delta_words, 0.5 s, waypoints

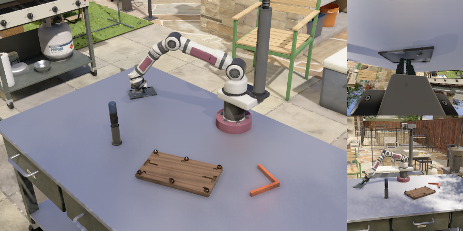R -203 1085 2030, 4 70 72, -100 0 6, 6. Camera 1114, -2 52 85, 100 3 0

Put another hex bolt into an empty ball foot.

R left 3 up 84 near 185 tipnear 18 ccw 4 tipleft 2 close 6
